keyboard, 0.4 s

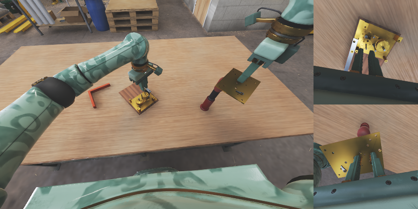R 296 245 269, 0 100 0, 73 0 68, 25. L -66 408 368, 1 100 0, -64 1 -77, 13. Base. Camera 507, 0 84 54, 100 0 0

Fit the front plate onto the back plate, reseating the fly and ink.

R> x25 L> r36 z36
